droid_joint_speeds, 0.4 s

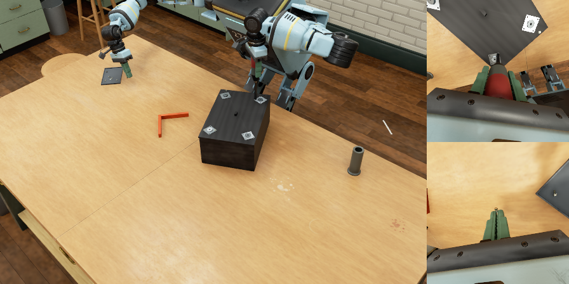R joints 123 67 -106 87 -68 70 11, 520 -401 68, 1 35 -93, 4 -93 -35, 2. L joints 145 60 -86 131 -64 101 44, 354 247 275, 0 1 -100, -50 -87 -1, 36. Torso joints 362. Base. Camera 1449 1183 1210, -50 -55 -67, -70 71 -6

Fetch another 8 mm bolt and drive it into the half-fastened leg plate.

[-0.08, -0.16, 0.08, 0.26, 0.40, -0.34, -0.67, 1.00, 0.06, -0.01, 0.04, -0.03, 0.06, 0.04, 0.00, 0.99, -0.024, 0.000, 0.000, 0.000]
